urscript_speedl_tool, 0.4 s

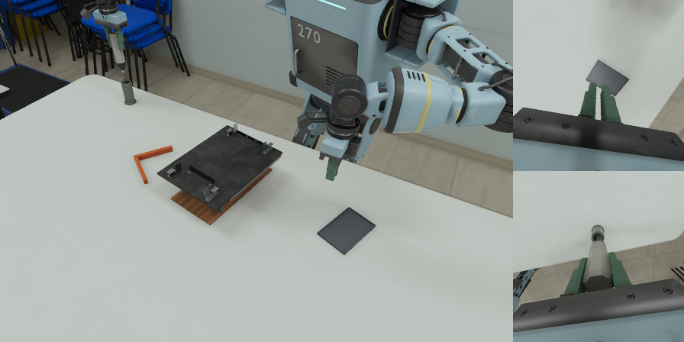R -495 585 1322, 0 100 1, -88 0 48, 33. L 196 595 660, 0 100 -1, 48 1 88, 9. Base. Camera 826, 2 67 74, 100 -3 0

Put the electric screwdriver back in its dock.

speedl(in_tool([0.003, -0.004, 0.113, 0.00, 0.00, 0.00]), a=5) # right
rq_move(253) # right
speedl(in_tool([0.000, 0.000, 0.000, 0.00, 0.00, 0.00]), a=5) # left
rq_move(233) # left
set_base([0.000, 0.000, 0.000])
